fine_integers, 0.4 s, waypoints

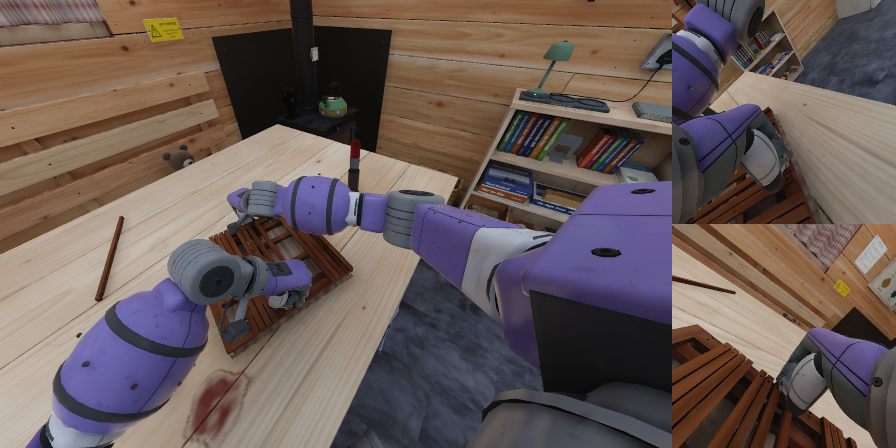R 699 -115 50, 30 4 -95, 94 13 30, 0, tips 21 44 80, 17 48 124, 6 44 75, -10 40 66. L 385 -113 53, 0 1 -100, 2 100 1, 0, tips 21 -44 80, 17 -48 124, 6 -44 74, -10 -40 66. Base. Head -37 45. Camera 167 -49 500, 56 -42 -71, -60 -80 0
69854,-11504,5038,19138,22008,3404,0,2086,4435,8049,1722,4775,12427,606,4359,7463,-974,4020,6621,38491,-11254,5330,295,31385,118,0,2103,-4386,8028,1720,-4765,12448,624,-4364,7445,-1021,-4038,6591,0,0,0,-6437,7891

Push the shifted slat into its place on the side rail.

70011,-11493,4898,19146,22010,3388,0,2097,4418,8071,1696,4763,12494,604,4349,7460,-976,4022,6625,38281,-11286,5326,279,31381,112,0,2112,-4395,8004,1721,-4860,12446,622,-4355,7385,-1024,-4054,6569,4,18,0,-6427,7889
